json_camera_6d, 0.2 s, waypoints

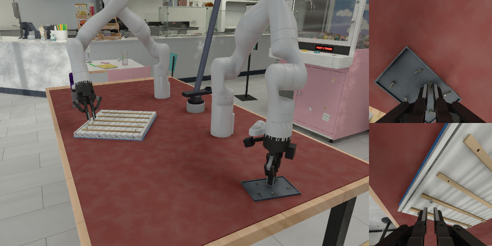R -419 -36 1237, 24 97 -1, 88 -21 42, 12. L 267 166 846, 0 93 36, 52 -31 80, 10. Camera 489, 0 -93 -36
{"right": {"position": [-0.419, -0.036, 1.237], "rotation": [-0.401, 0.111, 0.909, 0.884, -0.213, 0.416], "gripper": 0.012}, "left": {"position": [0.267, 0.166, 0.846], "rotation": [-0.853, -0.192, 0.485, 0.522, -0.306, 0.796], "gripper": 0.010}}

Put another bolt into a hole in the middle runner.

{"right": {"position": [-0.419, -0.036, 1.237], "rotation": [-0.401, 0.111, 0.909, 0.884, -0.213, 0.416], "gripper": 0.012}, "left": {"position": [0.267, 0.166, 0.846], "rotation": [-0.853, -0.192, 0.486, 0.522, -0.305, 0.797], "gripper": 0.000}}
